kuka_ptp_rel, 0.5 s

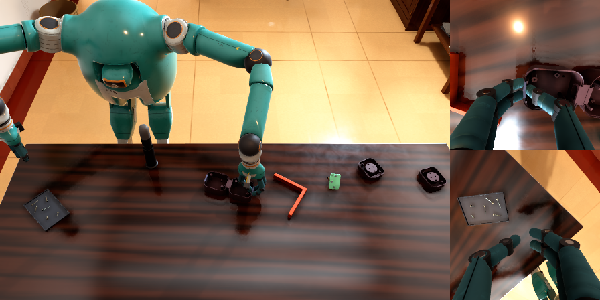R joints 107 85 -85 112 -80 79 7, 464 -291 914, 0 0 -100, -73 -68 -1, 14, tips 0 -16 145, 12 15 146, -12 15 147. L joints 83 84 -80 79 -88 68 -92, 528 502 799, 5 10 -99, -30 -95 -11, 0, tips 0 9 145, 12 -8 146, -12 -8 147. Torso joints 422. Base. Camera 1280 390 1935, -64 1 -77, 1 100 1

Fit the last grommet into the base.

R: PTP_REL {A1 0.00, A2 0.10, A3 0.01, A4 0.09, A5 0.00, A6 -0.02, A7 -0.01}
R: GRIP(13.8)
L: PTP_REL {A1 0.03, A2 0.09, A3 0.00, A4 0.17, A5 -0.04, A6 0.01, A7 0.10}
L: GRIP(9.4)
L: SET_thumb({thumb_x 0.0, thumb_y 10.9, thumb_z 2.5})
L: SET_index({index_x 0.0, index_y -10.2, index_z 2.0})
L: SET_middle({middle_x 0.0, middle_y -10.2, middle_z 1.9})
